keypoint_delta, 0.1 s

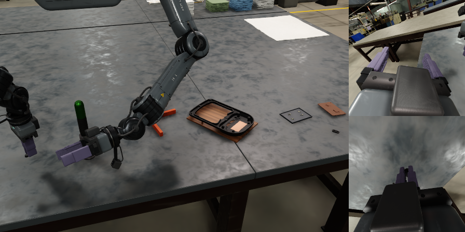R -476 680 795, 0 100 0, 70 0 -72, 10. L -301 574 646, -83 6 -55, -46 47 75, 94. Base. Camera 758, 0 56 83, 100 0 0

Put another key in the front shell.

R500500500503500497497500504 L516505502494494536469490525 B500500500
